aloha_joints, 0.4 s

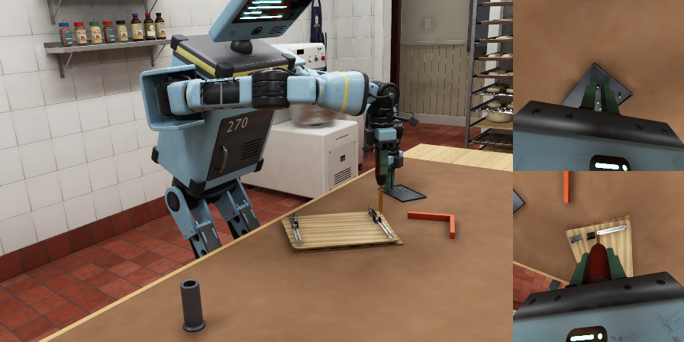R joints 120 -2 -103 59 102 -82 16, 565 43 948, 0 1 -100, 69 -72 -1, 30. L joints 86 66 -87 107 72 -72 40, 431 368 776, 0 0 -100, 6 100 0, 11. Torso joints 430. Base. Camera 1174 -1157 1352, -64 71 -29, 75 65 -6
[1.500, 1.155, -1.513, 1.862, 1.258, -1.260, 0.692, 0.10, 2.100, -0.041, -1.794, 1.035, 1.785, -1.424, 0.283, 0.28, 0.430, 0.000, 0.000, 0.000]

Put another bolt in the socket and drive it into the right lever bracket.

[1.531, 1.138, -1.489, 1.837, 1.291, -1.303, 0.670, 0.08, 2.101, -0.040, -1.794, 1.036, 1.785, -1.425, 0.283, 0.00, 0.430, 0.000, 0.000, 0.000]
